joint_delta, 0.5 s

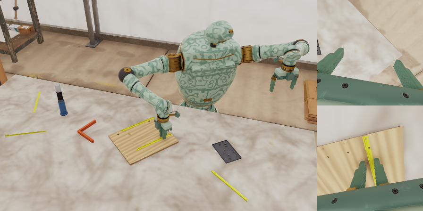R joints 122 74 -118 115 -119 91 -98, 465 -378 26, 0 0 -100, 94 35 0, 18. L joints 140 50 -97 99 163 -133 100, 506 267 285, 1 1 -100, 0 100 1, 110. Torso joints 174. Base. Camera 1709 -680 1240, -77 17 -61, 22 98 0

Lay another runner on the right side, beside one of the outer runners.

R585511538508507636431512
